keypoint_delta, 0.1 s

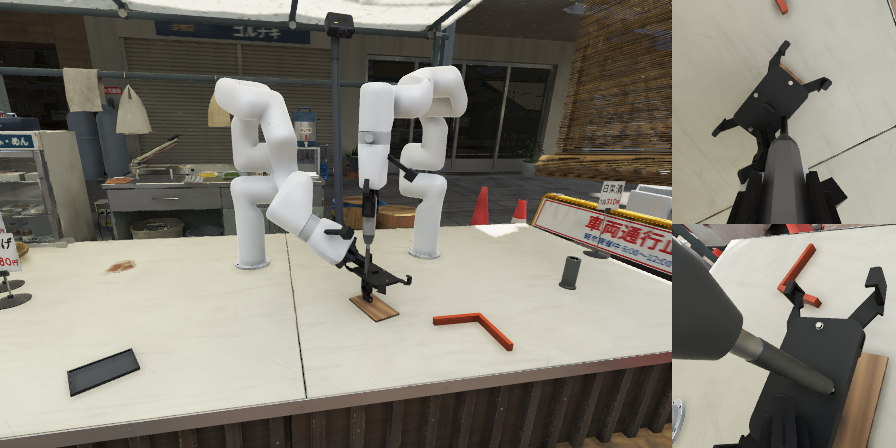R 71 358 844, 85 53 -7, -42 60 -68, 0. L 90 196 808, 0 100 0, -34 -1 -94, 30. Camera 491, 0 29 96, 100 -2 0

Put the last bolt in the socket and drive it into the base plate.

L499498501511500528491500471
